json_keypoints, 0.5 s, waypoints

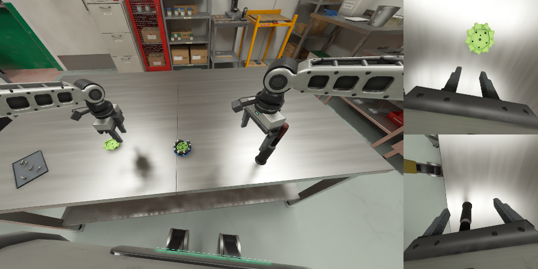R 425 -142 161, 0 0 -100, 90 43 0, 100. L 448 378 78, 0 0 -100, 99 16 0, 42. Base. Head 5 50. Camera 117 7 516, 64 6 -77, 9 -100 0
{"right": {"points": [425.0, -142.3, 280.8, 370.5, -167.9, 160.8, 479.3, -116.3, 160.8]}, "left": {"points": [447.7, 378.2, 198.3, 478.6, 383.0, 78.4, 417.2, 373.1, 78.3]}, "base": [0.0, 0.0, 0.000], "head": [0.088, 0.874]}

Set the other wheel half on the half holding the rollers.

{"right": {"points": [424.9, -142.4, 280.8, 370.4, -167.8, 160.8, 479.3, -116.4, 160.9]}, "left": {"points": [445.7, 423.9, 194.4, 476.5, 429.4, 74.4, 415.1, 418.0, 74.3]}, "base": [0.0, 0.1, 0.000]}
